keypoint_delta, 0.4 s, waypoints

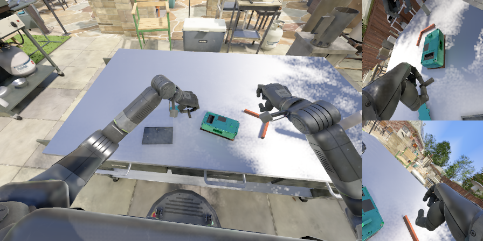R 315 402 384, 5 89 46, -12 -45 88, 12, tips 17 27 107, 17 66 108, 6 43 74, -10 40 66, -21 39 59. L 34 512 420, -2 98 18, -98 1 -21, 2, tips 18 -33 107, 19 -56 108, 7 -45 63, -11 -43 56, -22 -42 51. Base. Head 6 51. Camera 587, -1 81 58, 100 1 0

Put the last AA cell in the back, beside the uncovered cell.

R500500500500498504501502496t500499500i500500500m500500500r500500500l500500500 L576498488521499513512500497t500491495i502511494m500500501r500500500l500500500 B500500500 E499500
